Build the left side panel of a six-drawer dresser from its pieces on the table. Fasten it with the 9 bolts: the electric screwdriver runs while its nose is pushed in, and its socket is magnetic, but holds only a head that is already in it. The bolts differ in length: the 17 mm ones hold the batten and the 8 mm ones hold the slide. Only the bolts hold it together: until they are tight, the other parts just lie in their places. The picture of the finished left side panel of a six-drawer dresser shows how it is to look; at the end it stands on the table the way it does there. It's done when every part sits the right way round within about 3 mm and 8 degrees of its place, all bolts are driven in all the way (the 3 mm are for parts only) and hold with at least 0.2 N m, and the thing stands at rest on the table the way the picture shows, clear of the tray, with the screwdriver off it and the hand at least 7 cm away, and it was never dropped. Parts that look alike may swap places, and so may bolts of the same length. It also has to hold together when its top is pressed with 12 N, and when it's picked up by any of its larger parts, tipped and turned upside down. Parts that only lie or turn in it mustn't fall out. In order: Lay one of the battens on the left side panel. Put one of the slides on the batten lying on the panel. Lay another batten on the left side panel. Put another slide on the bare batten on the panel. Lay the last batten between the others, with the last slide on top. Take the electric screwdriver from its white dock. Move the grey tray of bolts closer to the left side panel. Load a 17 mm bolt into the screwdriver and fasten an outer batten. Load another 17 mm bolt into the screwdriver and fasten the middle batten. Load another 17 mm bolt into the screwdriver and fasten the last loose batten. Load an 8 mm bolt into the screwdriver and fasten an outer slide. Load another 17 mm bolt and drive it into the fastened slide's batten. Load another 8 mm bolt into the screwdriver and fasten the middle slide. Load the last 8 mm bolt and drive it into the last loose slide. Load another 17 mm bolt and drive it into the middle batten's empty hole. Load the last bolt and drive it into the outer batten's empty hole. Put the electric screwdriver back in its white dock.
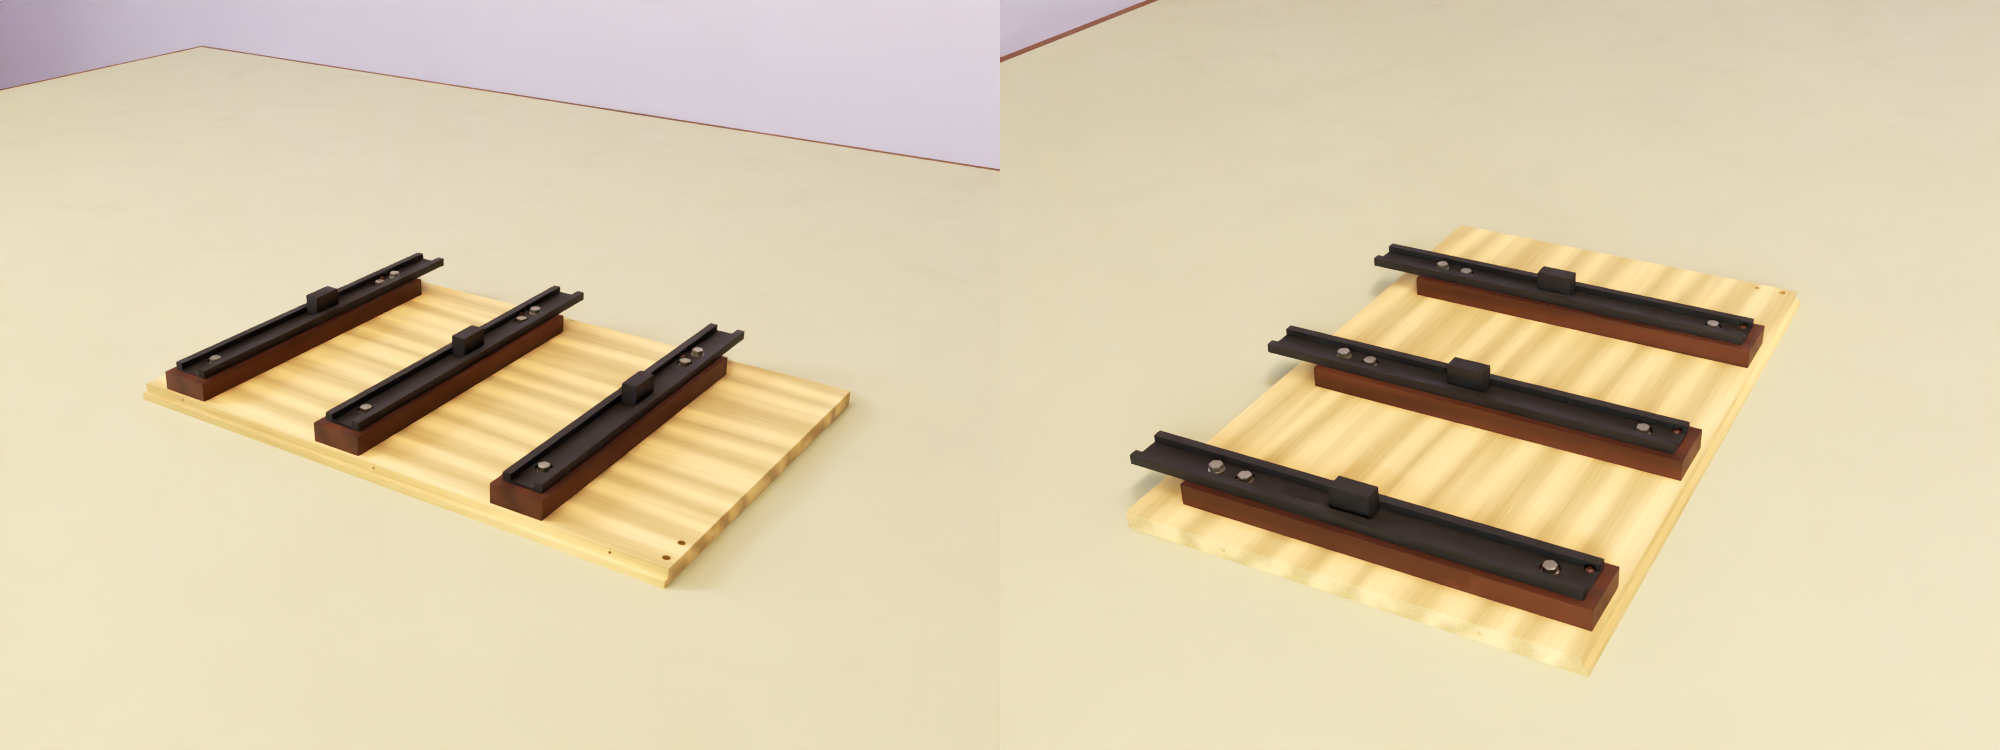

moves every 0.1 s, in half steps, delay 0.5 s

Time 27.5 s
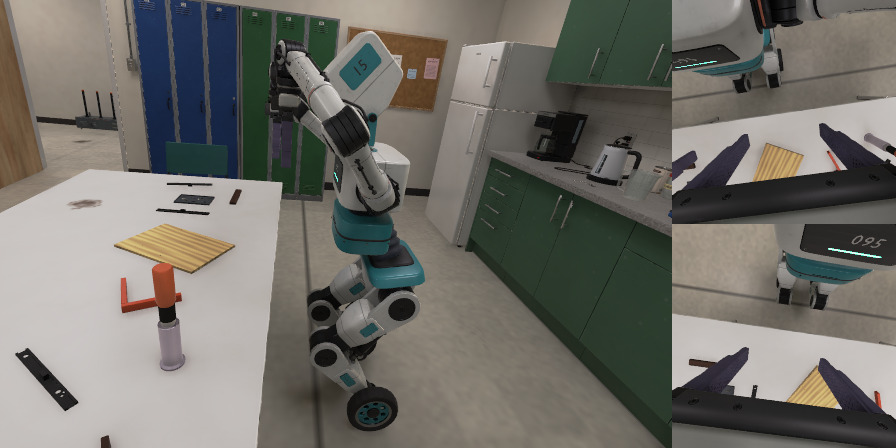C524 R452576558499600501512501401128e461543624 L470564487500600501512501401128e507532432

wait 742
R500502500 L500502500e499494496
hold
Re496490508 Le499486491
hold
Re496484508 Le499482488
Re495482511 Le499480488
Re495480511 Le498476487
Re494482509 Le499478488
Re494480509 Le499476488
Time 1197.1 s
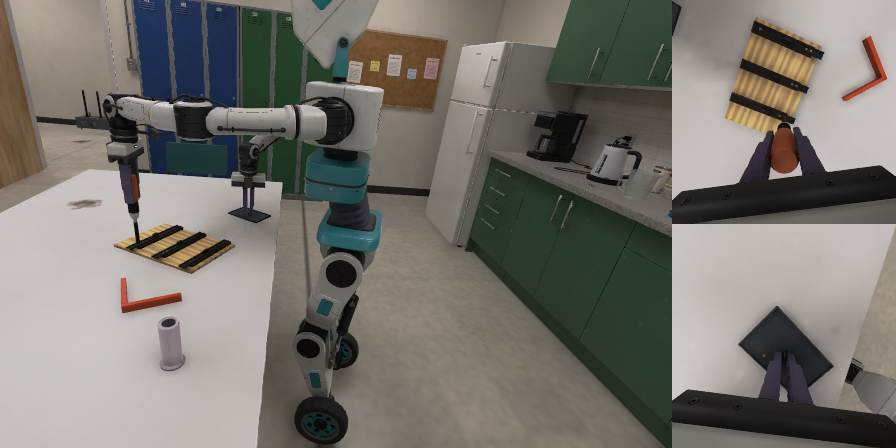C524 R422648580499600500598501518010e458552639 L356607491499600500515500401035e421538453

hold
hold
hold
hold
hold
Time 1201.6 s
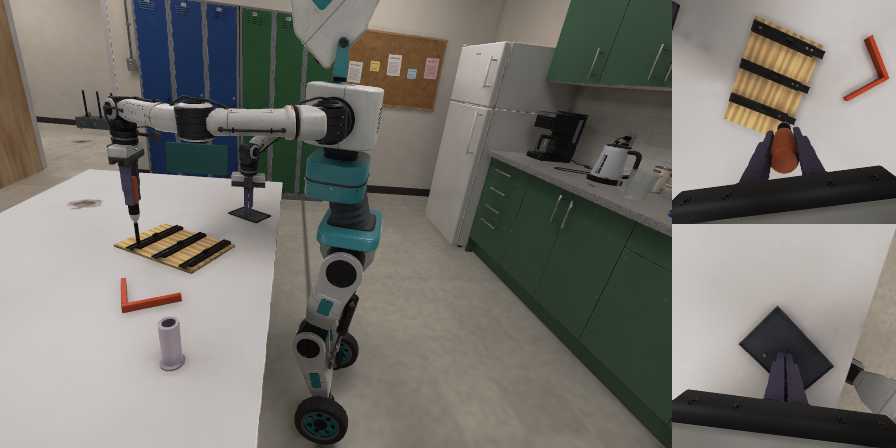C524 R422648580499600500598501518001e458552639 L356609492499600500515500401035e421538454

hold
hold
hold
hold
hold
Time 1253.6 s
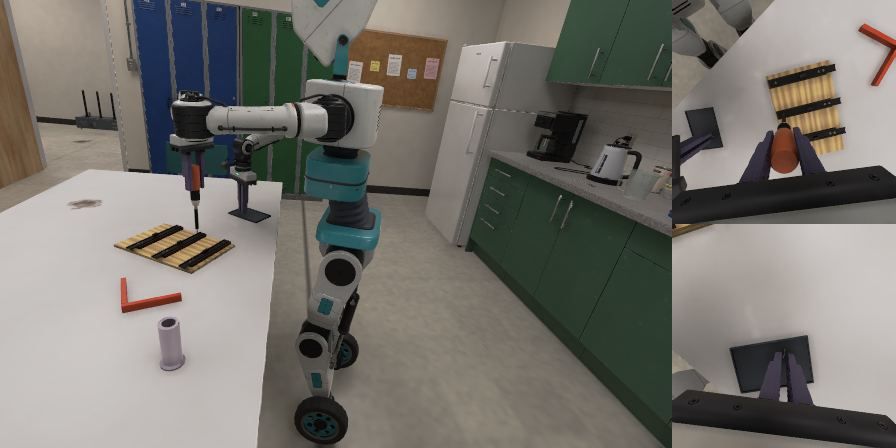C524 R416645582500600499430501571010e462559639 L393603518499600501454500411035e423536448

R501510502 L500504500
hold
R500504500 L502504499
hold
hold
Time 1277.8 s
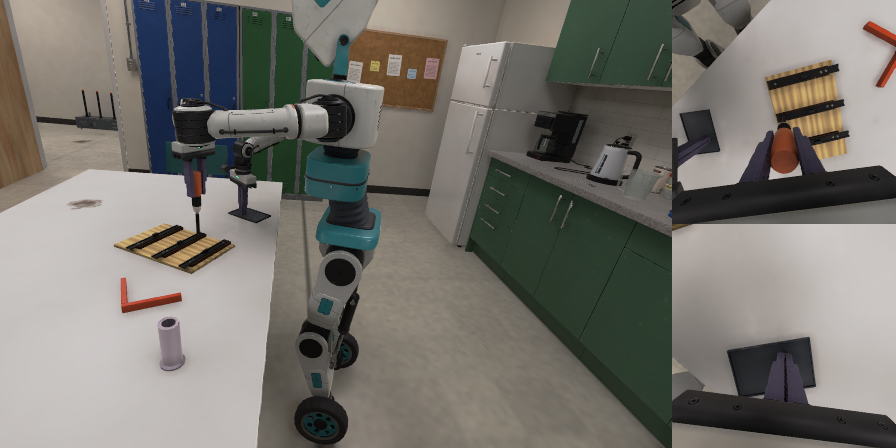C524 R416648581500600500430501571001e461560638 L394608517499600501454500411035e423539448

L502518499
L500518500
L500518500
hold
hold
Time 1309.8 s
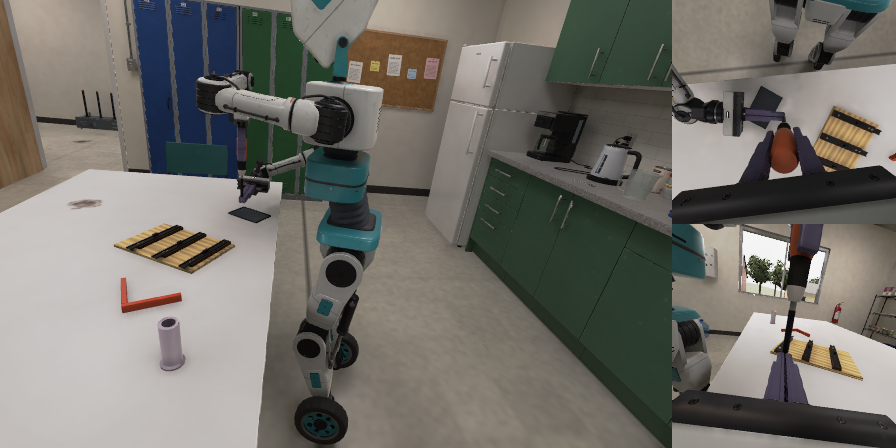C524 R420625562493514401400500507001e493587642 L420586562499600499517500401035e421526488

R501500512 L489500481
R502498518500498500505 L477502469
R504494524 L457506461
R504490531500500500500 L437510456
R504484538 L427514452
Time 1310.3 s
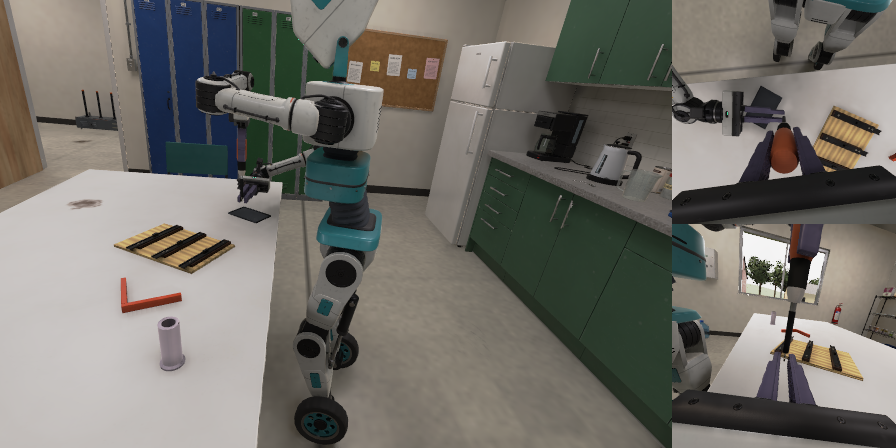C524 R420625562493513401400500507013e493587642 L420586561499600499517500401035e421526488

R502478542500500500504 L426514453
R502472547 L426512453e499502469
R503470548500500500505e507476522 L424512454
R505468547 L424510457
R505466547498500501504 L425512456
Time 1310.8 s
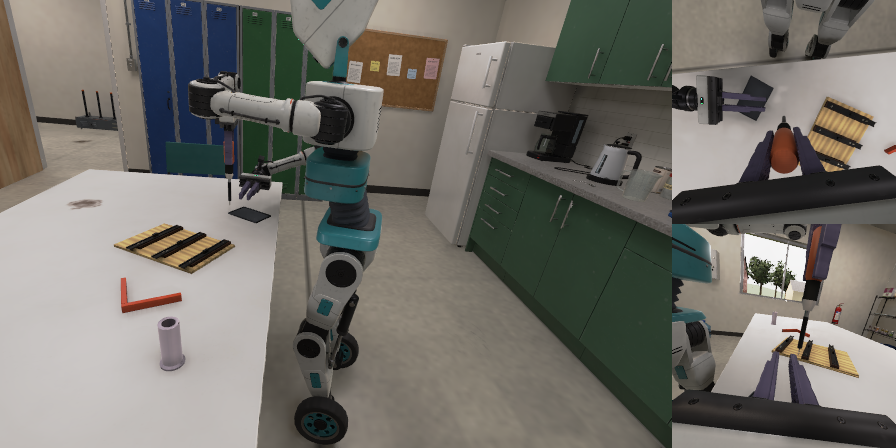C524 R421623568494513401400500506018e494585644 L409588552499600500517500401035e419528479

R507470546 L425518456
R508468548500500500504 L421516454
R508468548 L430518456
R505470547500500500503 L444520463
R504472543 L463522477
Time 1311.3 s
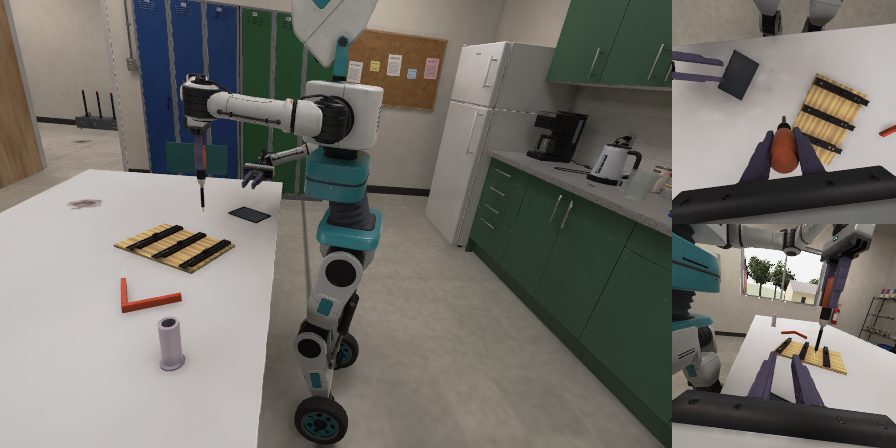C524 R422616581493514401400500507032e496579649 L388592539500600500517500401035e419529471

R501474538 L482526488
R499478527 L494522494
R499486517 L498514497
R501494509 L502506499
R501498502500498500504 L503502501
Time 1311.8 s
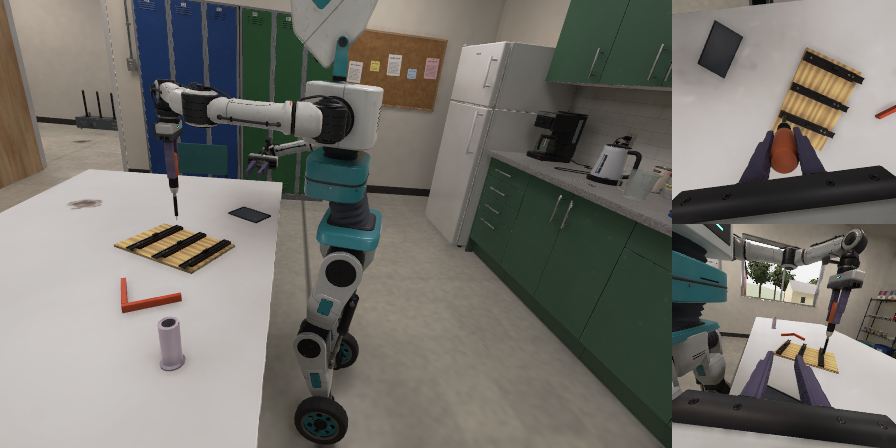C524 R423607594493514401400500507038e499574654 L370598528500600500517500401035e419532470

hold
L500498500
hold
R500500500500500500504
R500500500500500500497
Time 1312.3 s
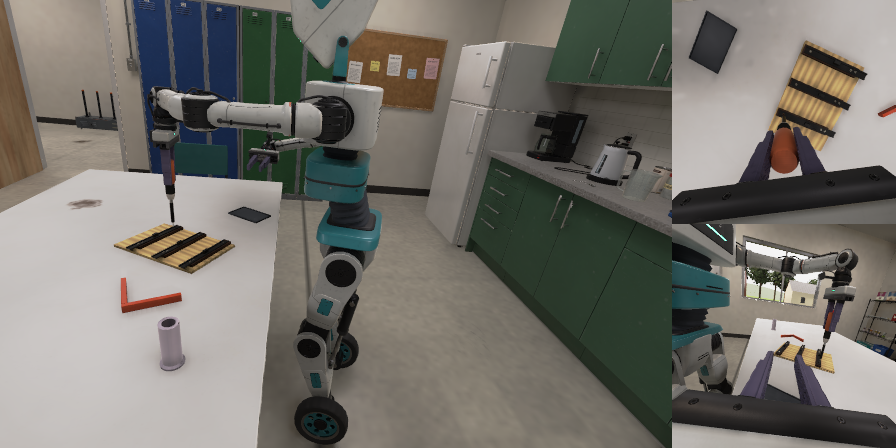C524 R423603600493514401400500507038e499571656 L369603526499600500517500401035e419535470

hold
hold
R500498500500502500507
hold
hold
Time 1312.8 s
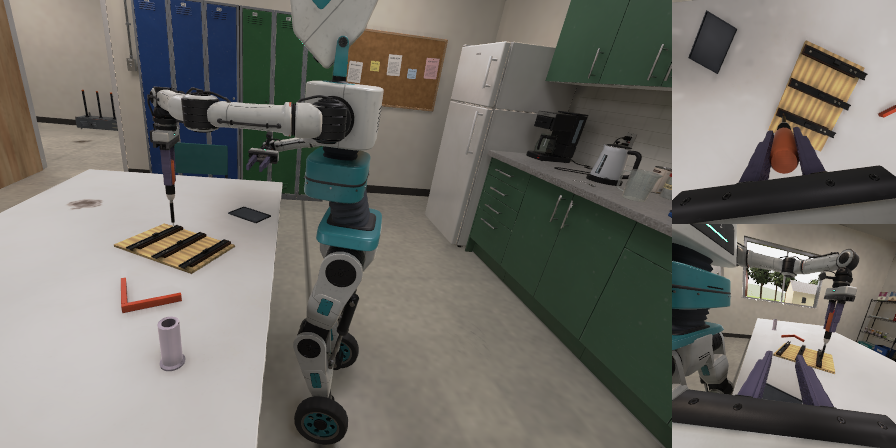C524 R423603599494514401400500506042e498571656 L369603526499600500517500401035e419535470

hold
hold
hold
hold
hold
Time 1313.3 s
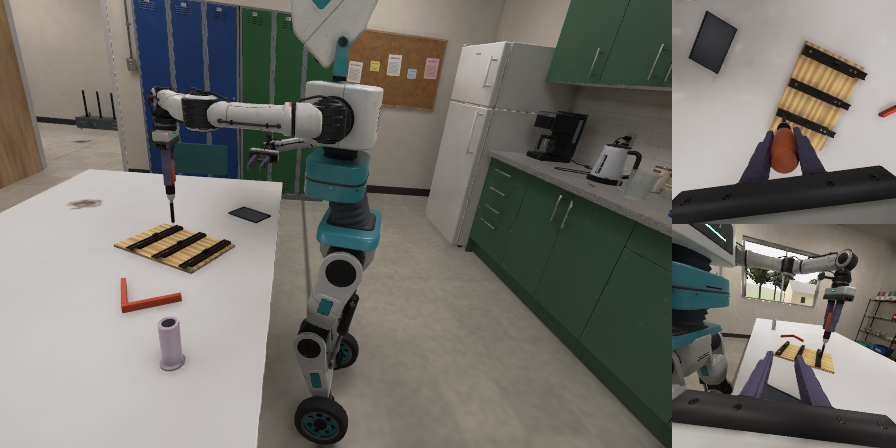C524 R423603599493514401400500507039e499571656 L369603526499600500517500401035e419535470

hold
hold
hold
hold
hold
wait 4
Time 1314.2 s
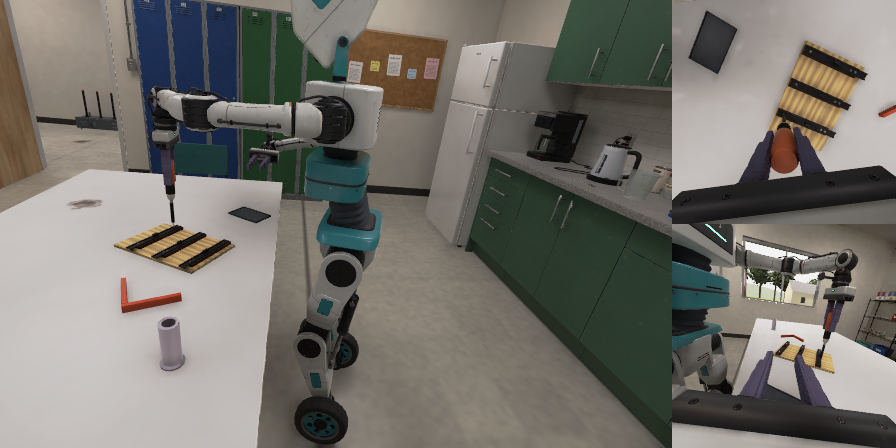C524 R423603599493514401400500507039e499571656 L369603526499600500517500401035e419535470

hold
hold
hold
hold
hold
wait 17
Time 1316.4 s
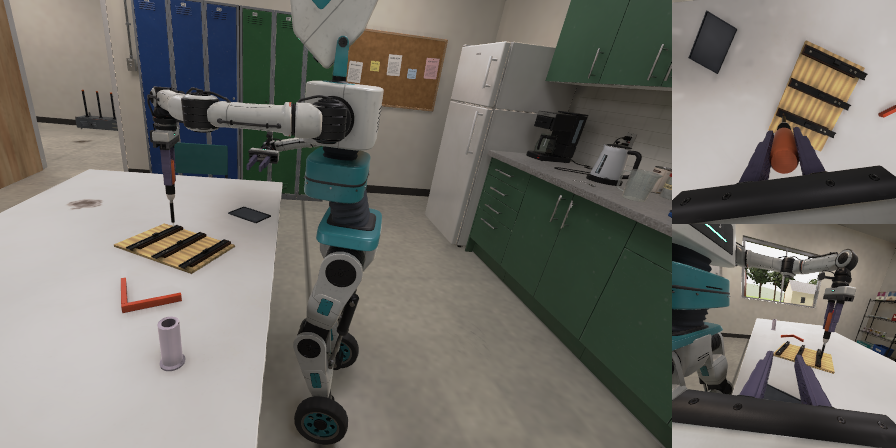C524 R423603599493514401400500507039e499571656 L369603526499600500517500401035e419535470

hold
hold
hold
hold
hold
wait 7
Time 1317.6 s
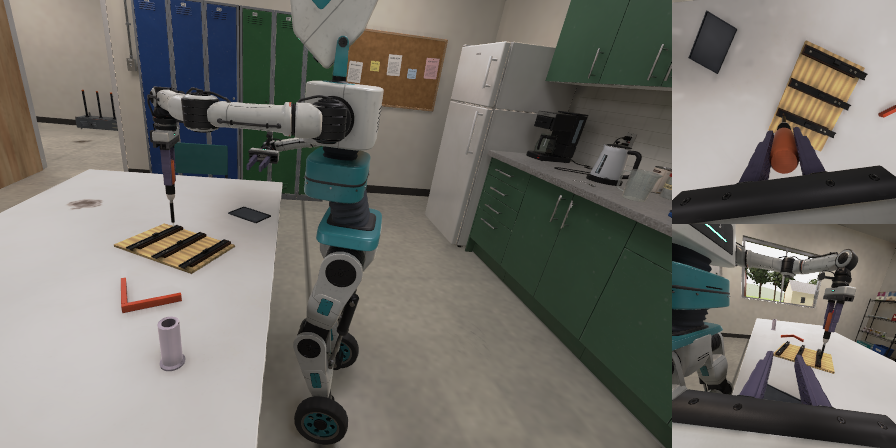C524 R423603599493514401400500507039e499571656 L369603526499600500517500401035e419535470

hold
hold
hold
hold
hold
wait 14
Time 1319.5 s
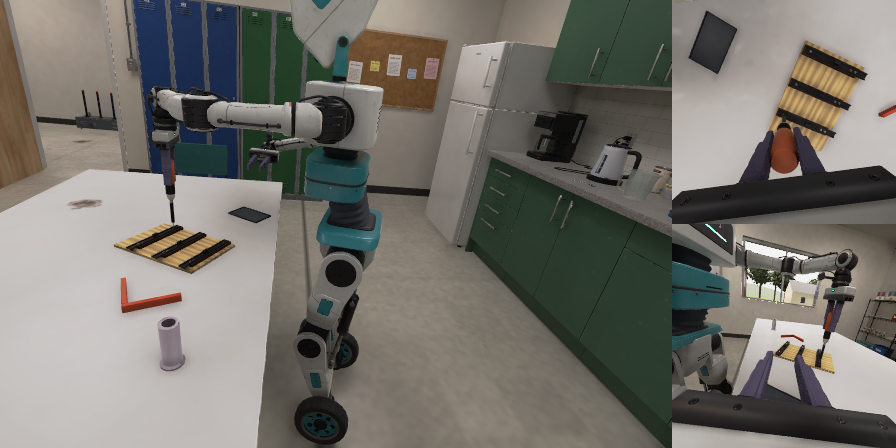C524 R423603599493514401400500507039e499571656 L369603526499600500517500401035e419535470

hold
hold
hold
hold
hold
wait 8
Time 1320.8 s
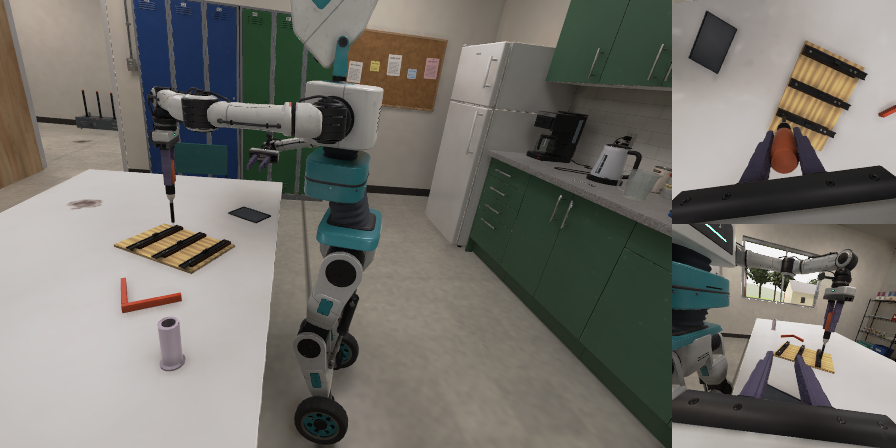C524 R423603599493514401400500507039e499571656 L369603526499600500517500401035e419535470

hold
hold
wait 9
L503498501
L507500503
L508502502
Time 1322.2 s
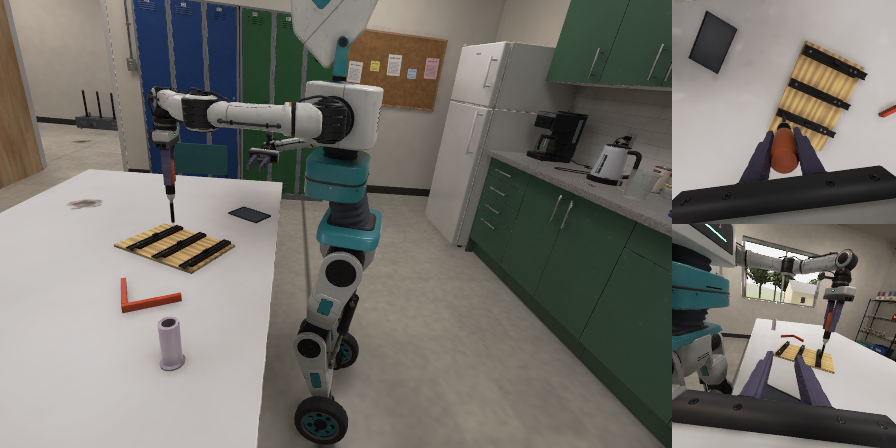C524 R423603599493514401400500507039e499571656 L369603526499600500517500401035e419535470

L506504501
L500504500
L500504500
L500504500
L500502500
L500500500
hold
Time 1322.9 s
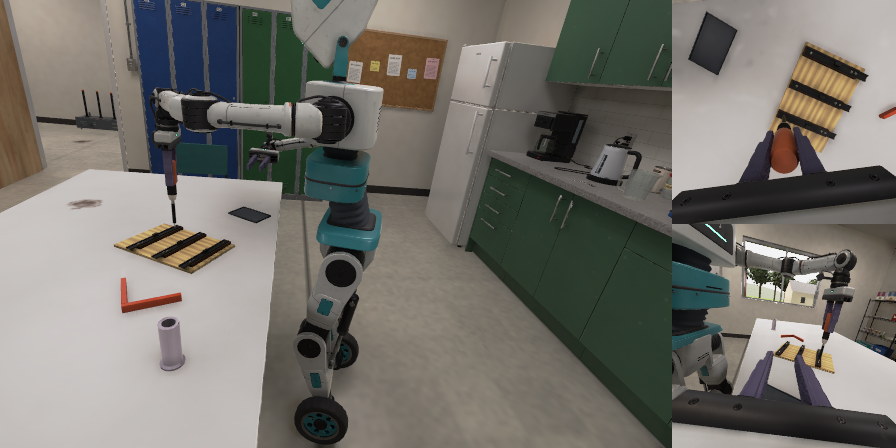C524 R423603599493514401400500507039e499571656 L370604527499600500517500401035e419536469

hold
hold
hold
hold
hold
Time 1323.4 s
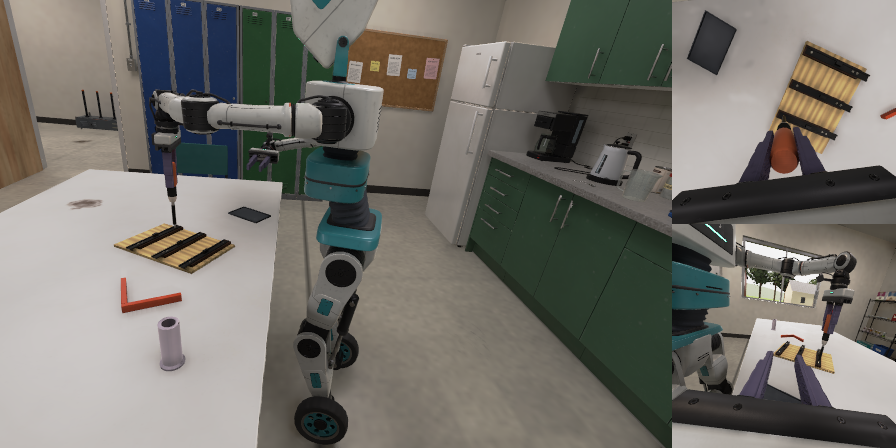C524 R423603599493514401400500507039e499571656 L370605527499600500517500401035e419536470

hold
hold
hold
hold
hold
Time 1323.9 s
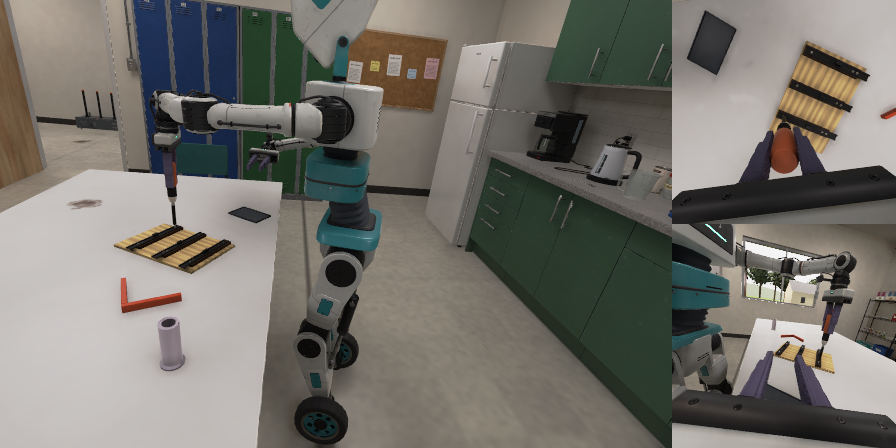C524 R423603599493514401400500507039e499571656 L370605527499600500517500401035e419536470

hold
hold
hold
hold
hold
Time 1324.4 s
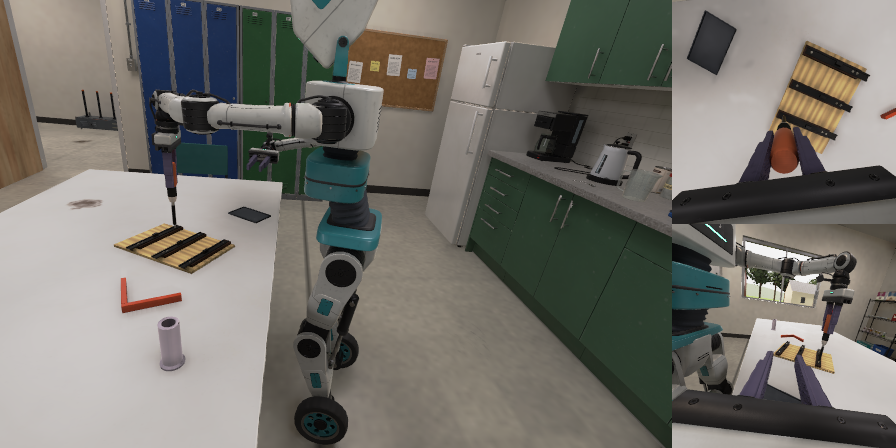C524 R423603599493514401400500507039e499571656 L370605527499600500517500401035e419536470

hold
hold
hold
hold
hold
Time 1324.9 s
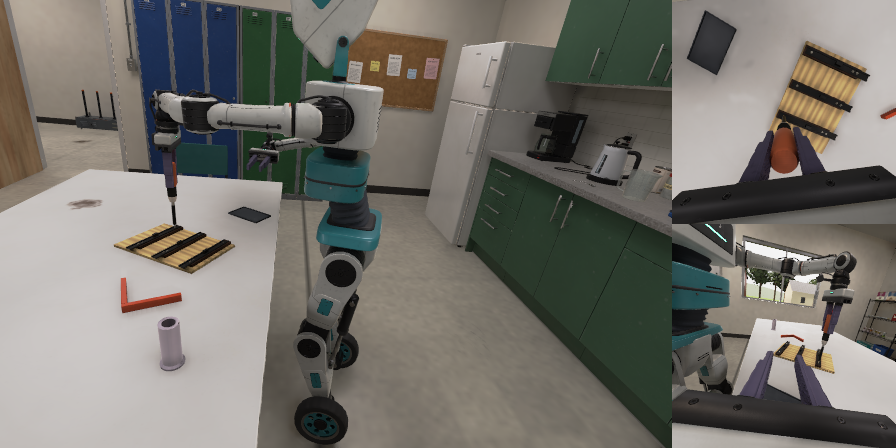C524 R423603599493514401400500507039e499571656 L370605527499600500517500401035e419536470

hold
hold
hold
hold
hold
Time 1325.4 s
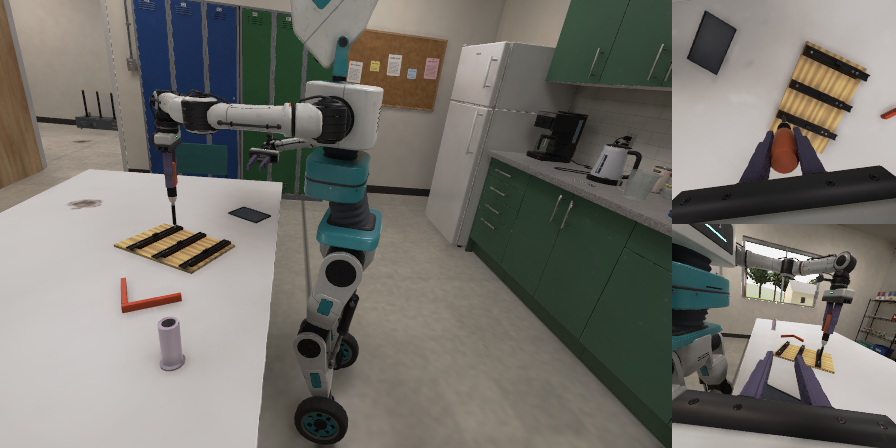C524 R423603599493514401400500507039e499571656 L370605527499600500517500401035e419536470

hold
hold
hold
L500500500
L500504500
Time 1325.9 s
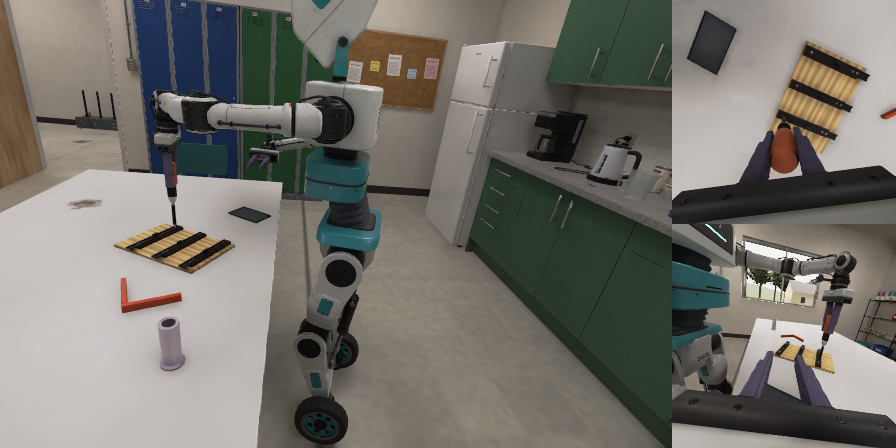C524 R423603599493514401400500507039e499571656 L370605527499600500517500401035e419536470

L501508502
L501510502
L501510502
L502510499
L500514500
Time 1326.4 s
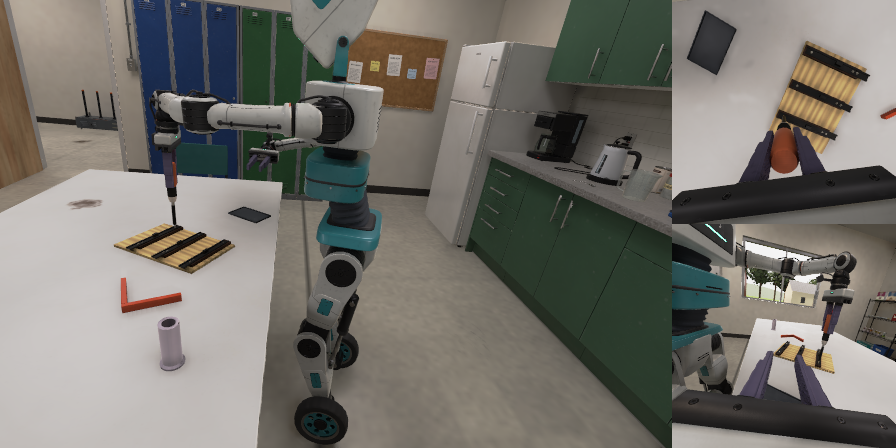C524 R423603599493514401400500507039e499571656 L370605527499600500517500401035e419536470

R500502500 L500516500
L500514500
hold
hold
hold
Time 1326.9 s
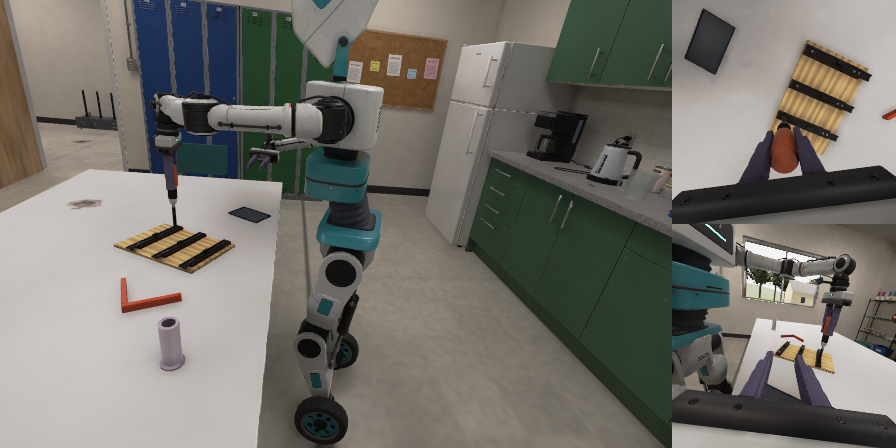C524 R423603599493514401400500507039e499571656 L370607527499600499517500401035e419537470

hold
hold
hold
hold
hold
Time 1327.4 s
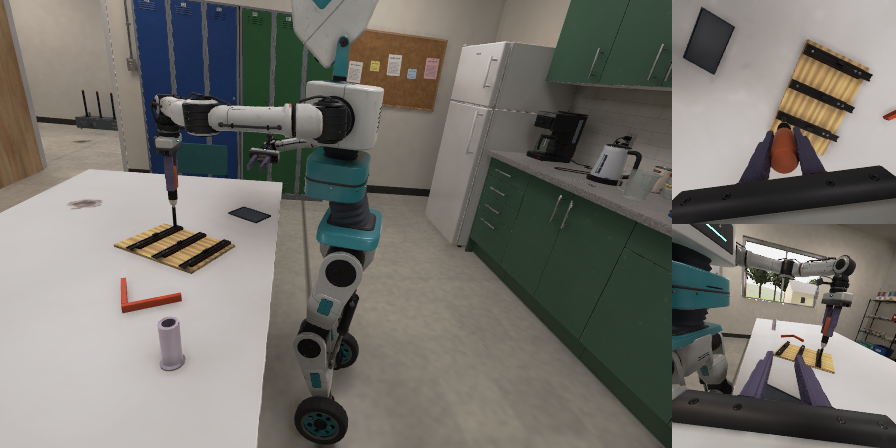C524 R423603599493514401400500507039e499571656 L370608527499600499517499401035e419538470

hold
hold
hold
hold
hold
